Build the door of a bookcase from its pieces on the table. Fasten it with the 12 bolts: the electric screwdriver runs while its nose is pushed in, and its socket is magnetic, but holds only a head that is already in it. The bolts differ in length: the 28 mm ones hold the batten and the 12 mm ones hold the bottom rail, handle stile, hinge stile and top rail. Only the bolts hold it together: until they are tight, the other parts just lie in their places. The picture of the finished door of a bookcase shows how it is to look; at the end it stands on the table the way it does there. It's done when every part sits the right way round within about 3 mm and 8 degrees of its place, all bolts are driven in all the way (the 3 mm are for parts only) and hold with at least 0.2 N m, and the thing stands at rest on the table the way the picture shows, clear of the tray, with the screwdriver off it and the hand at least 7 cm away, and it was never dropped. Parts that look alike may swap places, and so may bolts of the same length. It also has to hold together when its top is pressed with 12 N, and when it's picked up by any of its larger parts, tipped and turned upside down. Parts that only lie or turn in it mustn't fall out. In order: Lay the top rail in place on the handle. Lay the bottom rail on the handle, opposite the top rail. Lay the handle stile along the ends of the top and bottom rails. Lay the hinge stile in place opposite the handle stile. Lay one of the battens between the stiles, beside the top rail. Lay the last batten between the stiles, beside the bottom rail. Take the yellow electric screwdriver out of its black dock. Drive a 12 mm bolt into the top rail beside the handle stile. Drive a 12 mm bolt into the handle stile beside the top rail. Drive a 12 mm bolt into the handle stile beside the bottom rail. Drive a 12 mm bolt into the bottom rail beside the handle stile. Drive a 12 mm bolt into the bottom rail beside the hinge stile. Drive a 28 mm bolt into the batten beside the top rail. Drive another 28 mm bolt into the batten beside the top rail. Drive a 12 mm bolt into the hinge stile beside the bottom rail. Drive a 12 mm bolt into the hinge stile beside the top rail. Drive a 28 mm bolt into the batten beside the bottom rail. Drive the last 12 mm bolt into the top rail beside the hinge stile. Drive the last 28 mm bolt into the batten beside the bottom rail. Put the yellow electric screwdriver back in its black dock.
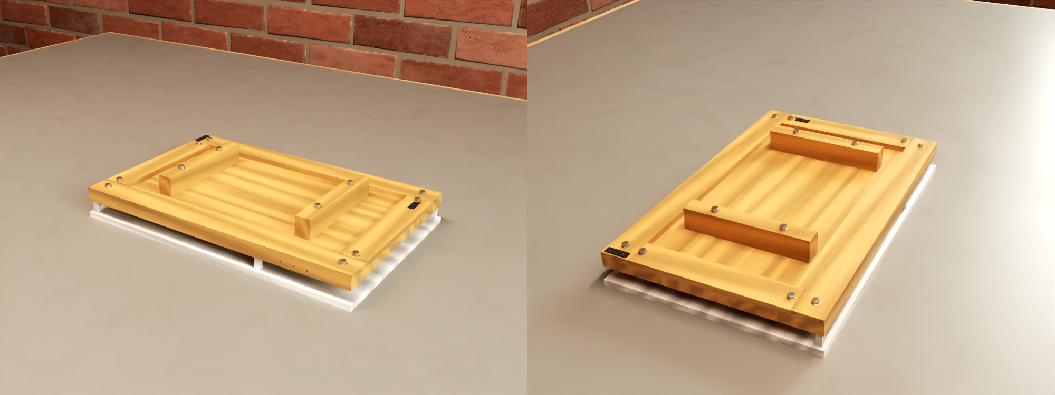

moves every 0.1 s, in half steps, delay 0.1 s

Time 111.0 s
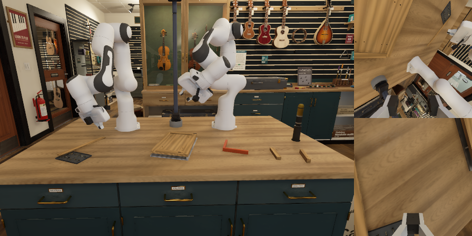C515 R391587511529595513579484441000e406455583 L511548526430565529429437470042e584453607

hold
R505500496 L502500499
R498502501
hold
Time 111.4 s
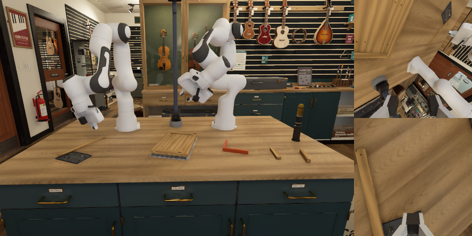C515 R390588511530595513579483442000e405455583 L512548526430565529429436470042e584453608

hold
R500500500
L500500500
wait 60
R494504502498500501540
R481516506495498506540
R466528513493496511540
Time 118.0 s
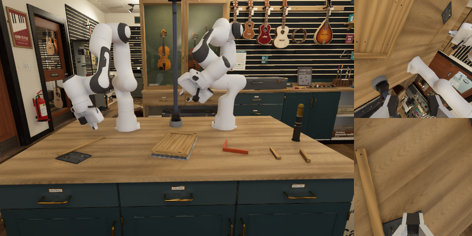C515 R389588512529595512580483442008e404456583 L512548526430565529429436470042e584453608

R451540518490492516531
R441548521488490521500
R438552522488492521500
R440552521488492521500
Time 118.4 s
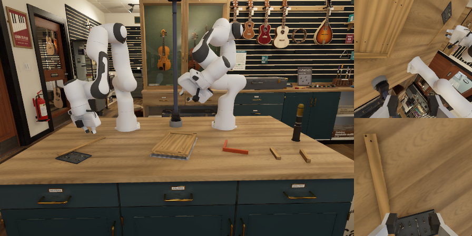C515 R377599516515599506585490449046e396457579 L512548526430565529429436470042e584453608

R441550521488492521500
R452546519489492518500
R466538513492494513500
R480534509495496510500
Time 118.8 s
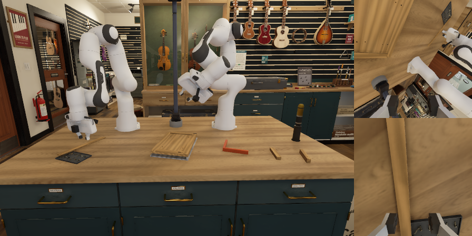C515 R367608520503600499589497454046e386462574 L512548526430565529429436470042e584453608

R487530504
R490526503497498503500
R494524502
R498524501
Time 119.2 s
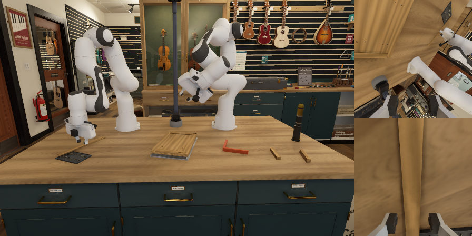C515 R365614520500600497590499456046e383466568 L512548526430565529429436470042e584453608

R500520500
R500514500
hold
hold
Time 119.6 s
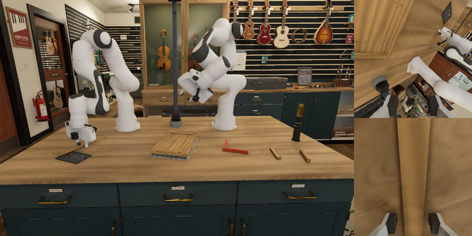C515 R365617520500600497590499455046e382468565 L512548526430565529429436470042e584453608

hold
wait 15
R500500500500500500460
R500500500500500500460
R500500500500500500460
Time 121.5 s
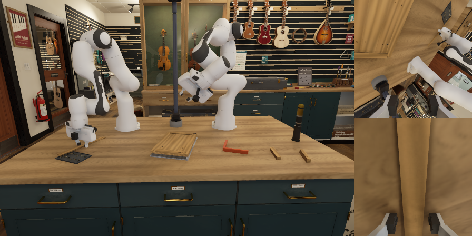C515 R364617520500600497589499455030e382468565 L512548526430565529429436470042e584453608

R500500500500500500470
hold
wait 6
Re487502506
hold
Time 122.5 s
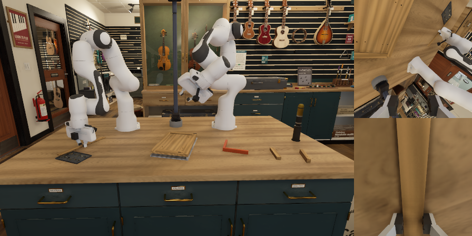C515 R365617520499600497589500455026e381468565 L512548526430565529429436470042e584453608

R498500501500500500500
hold
R500500500
hold
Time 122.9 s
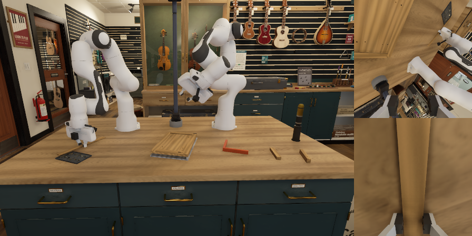C515 R364617521499600497589499455026e380468566 L512548526430565529429436470042e584453608

hold
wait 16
R500486500 L500508494495498510500
R502466499500502500500 L503518484486496523500
R507446496501508496500 L507532470479492540500
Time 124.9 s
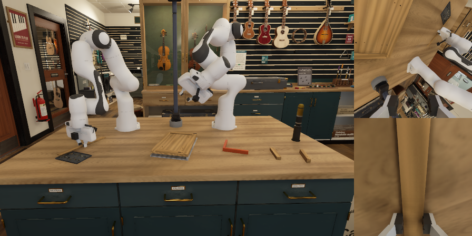C515 R365615520499600497589500455026e382466569 L512549525426562526432432471042e584453606

R517436493501514491500 L510542459470488558500
R527432487502522487500 L511546457469486560500
R541434483504530480500 L511540461473486553500
R550436478505536475500 L509534463475488548500
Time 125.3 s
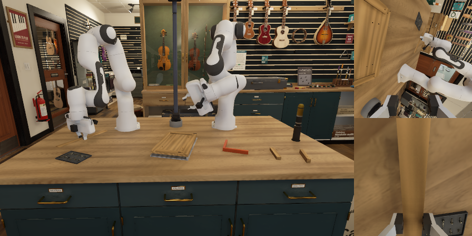C515 R369602519506600498582494443026e392458581 L513557517406533510466407485042e584455589

R568438470509544470500 L511530467478488543500
R587442462512552465500 L511524474482490535500
R600456458518554463500 L507516483489492524500
R604474459520554462500 L505510490494494514500
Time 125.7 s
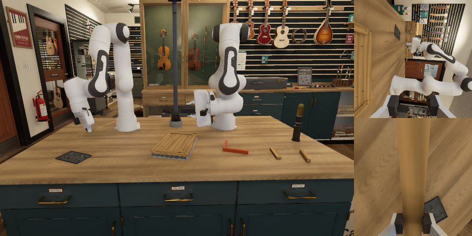C515 R384589512527596498555483418026e407455584 L515563511400505500495400499042e585460572

R609484468523552461500
R612484475526550462500
R610482482528548464500
R608480485531548465500
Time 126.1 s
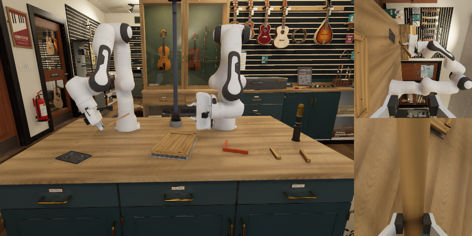C515 R407586506551586500515491402026e407455583 L516564510400501498499400500042e585460571

R609478487535546464500
R612476488537542463500
R612476488539540465500
R610476488542538466500e478506482
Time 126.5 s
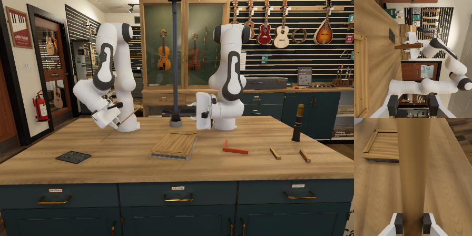C515 R434580503573569500480521404026e407456581 L516564510400501498499400500042e585460571

R608476491544534465500
R608476491545532465500
R609476493549530463500
R609476493550526465500
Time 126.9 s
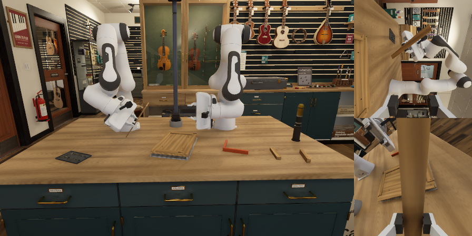C515 R454576501586552500468553422026e400458575 L516564510400501498499400500042e585460571

R611476494552522465500
R613474494552520467500
R611476494554518466500
R609476493554514466500
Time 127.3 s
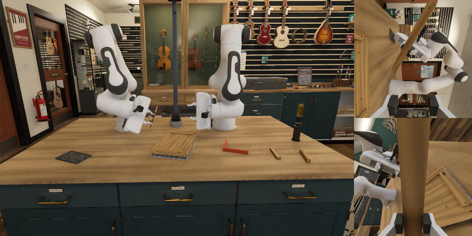C515 R481570499597525501477588459026e393465563 L516564510400501498499400500042e585460571

R598480492551510469500
R586482494544506473500e481552439
R568486495536504480500
R549490497529504485500
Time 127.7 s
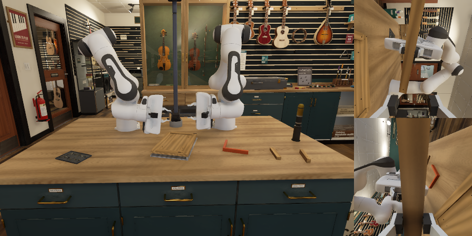C515 R497566498600507502493599488026e389476550 L516564510400501498499400500042e585460571

R533494498520502490500
R518498498510500493500
R508500499
R503502501502500499500
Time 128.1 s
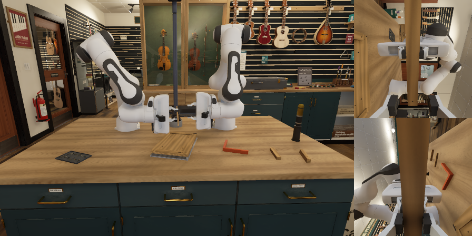C515 R504564497600500501500600500026e389479547 L516564510400501498499400500042e585460571

hold
R500500500
hold
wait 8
L496500501
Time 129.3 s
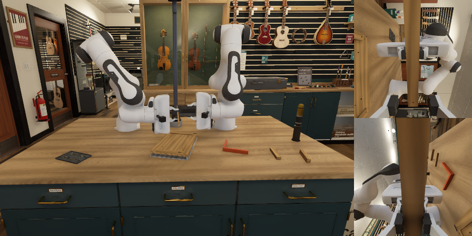C515 R504564497600500501500600500026e389479547 L516564510400501498499400500042e585460571

L482502504
L464502507
L456502508
L459500504
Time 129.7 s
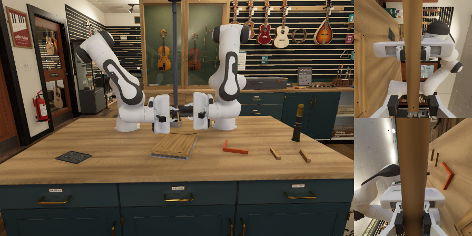C515 R504564497600500501500600500026e389479547 L510564511400501498499400500042e583461570

L470500503
L476500503
L481502500
L485500500500500500460
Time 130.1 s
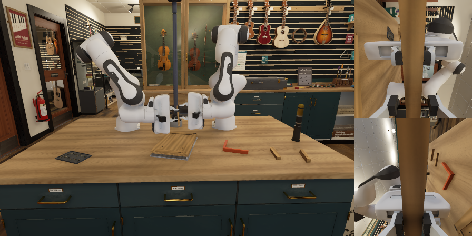C515 R504564497600500501500600500026e389479547 L503564512400501498499400500042e581461570

L492500501500500500460
L498500501500500500462
L500500500
hold
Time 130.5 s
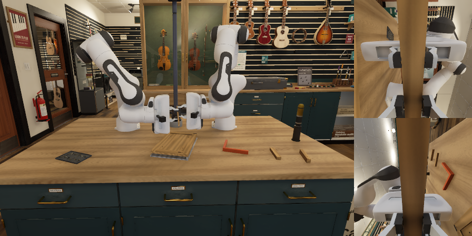C515 R504564497600500501500600500025e389479547 L503564512400501498499400500025e581461570

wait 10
R500500500500500500518
hold
hold
hold
hold
hold
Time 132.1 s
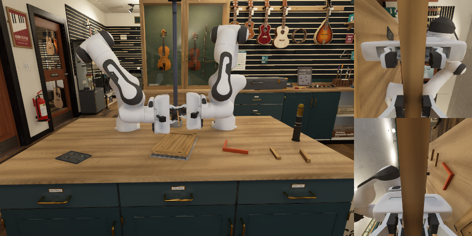C515 R504564497600500501500600500043e389479547 L503564512400501498499400500025e581461570

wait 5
Re514490506
hold
hold
hold
hold
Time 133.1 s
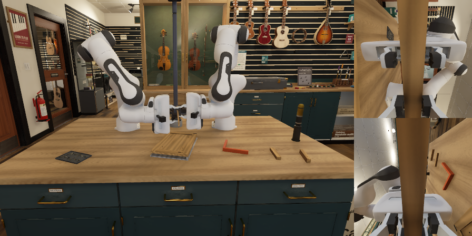C515 R504564497600500501500600500043e390478547 L503564512400501498499400500025e581461570

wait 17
R498500501
R483500499
R462502499501500502500
R433504500501500510500
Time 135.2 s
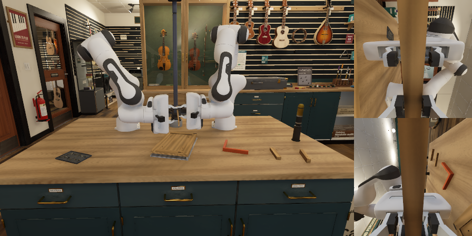C515 R500564497600500501500600500043e389476549 L503564512400501498499400500025e581461570

R412506501500500521500
R398512497499500542500
R392520496499498563500 L498502501499500498500
R390520497499498576500 L492510509498500486500
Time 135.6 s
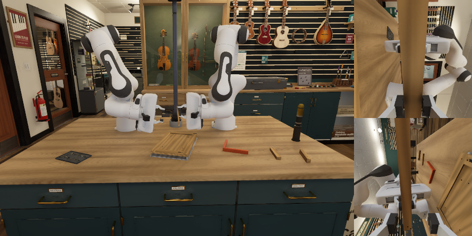C515 R476568497593536501464593501043e397462567 L503565512400503498497400500025e581461570

R391520499498500578500 L485520517497500470500
R392520498498498580500 L474536531492502448500
R391522499498498580500 L466550544490504428500
R392520498498500578500 L461558554487506412500
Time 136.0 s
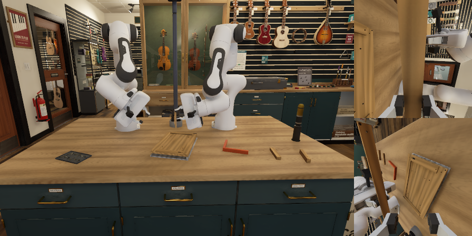C515 R453572497559581501419559500043e419455586 L497574520410543500457410506025e577458579

R399518498498500574500e564502543 L461558556485508406500
R424512499499500555500 L468544544487508425500
R454506500499500536500 L476528529491504451500
R469504501500498525500 L482522522494504462500
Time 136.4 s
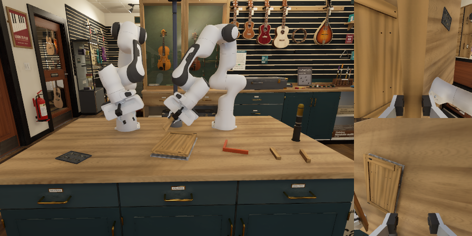C515 R439574497527596500404527500043e429456592 L491582528440580500420441514025e570458583

R473504500500498521500 L484522522495506466500
R473506500500500519500 L483522520495506466500
R475506500500500519500 L483522520496504468500
R477504501499500517500 L481522521496506468500e471508509
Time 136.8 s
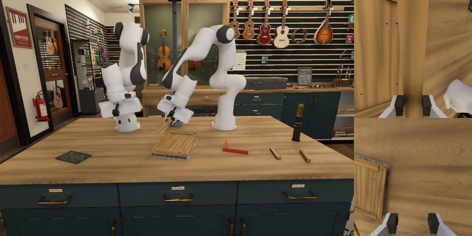C515 R433576497513599501401513500043e432456593 L488587532463593500409464519025e565460582

R477502501499500515500 L484526522496506468500
R479502500498500513500 L484528522496506468500
R479504500500500513500 L488532521499506469500e461514510
R482502502500500513500 L490544520500506468500
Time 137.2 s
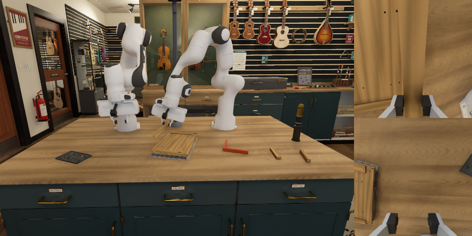C515 R428576498504600500400504500043e436457593 L484594537486599500404487523025e558462584

R486502502501500510500 L491554518499506469500
L493560513499504477500
L496554508499502490500
L501538502
